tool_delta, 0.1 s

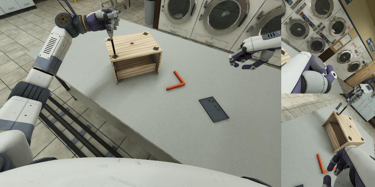R 366 291 327, -1 100 0, -91 -1 42, 2, tips 18 34 106, 18 60 108, 6 43 74, -10 40 66, -21 39 60. L -83 201 514, 89 0 -45, -45 6 -89, 0, tips 34 -65 102, 20 -40 66, 6 -38 67, -9 -33 63, -22 -32 60. Base. Camera 584, 0 81 58, 100 0 0

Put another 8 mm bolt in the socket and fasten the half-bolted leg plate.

R500500500500500500501t500500500i500500500m500500500r500500500l501500499 L498500500500499500500t499498499i501493490m500493490r498490491l499490489 B500500500
